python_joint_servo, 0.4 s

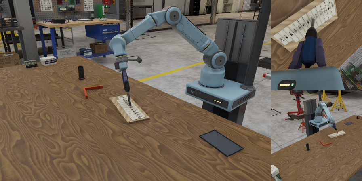R joints 27 46 7 75 4 77 -28, 648 -153 159, 12 46 -88, 43 78 46, 28. Torso joints 456. Base. Camera 1269 695 551, -58 -71 -40, -78 63 0
arm.servo_j([0.469, 0.801, 0.122, 1.315, 0.062, 1.341, -0.491])
arm.gripper.move(0.028)
torso.move(0.456)
base.move(0.000, 0.000, 0.000)

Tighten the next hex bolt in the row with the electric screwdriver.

arm.servo_j([0.382, 0.747, 0.040, 1.329, 0.012, 1.309, -0.341])
arm.gripper.move(0.000)
